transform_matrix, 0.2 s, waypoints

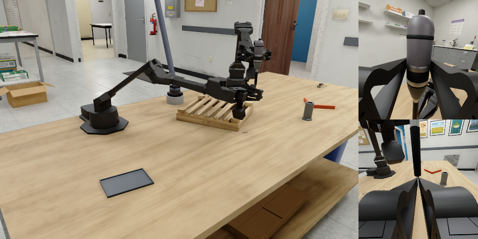R 508 35 188, -18 98 -7, 98 18 1, 2. L 508 40 327, 72 -68 10, -68 -73 -1, 35. Camera 1199 -961 512, -71 59 -37, 64 77 0
right matrix: -0.024 0.983 -0.184 0.508 0.070 0.185 0.980 0.035 0.997 0.010 -0.073 0.188; gripper: 0.002
left matrix: -0.081 -0.684 0.725 0.508 0.056 -0.729 -0.682 0.040 0.995 -0.014 0.097 0.327; gripper: 0.035

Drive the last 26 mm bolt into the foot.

right matrix: -0.023 0.983 -0.183 0.508 0.061 0.184 0.981 0.036 0.998 0.012 -0.064 0.192; gripper: 0.017
left matrix: -0.079 -0.684 0.725 0.509 0.054 -0.729 -0.682 0.039 0.995 -0.015 0.094 0.325; gripper: 0.025
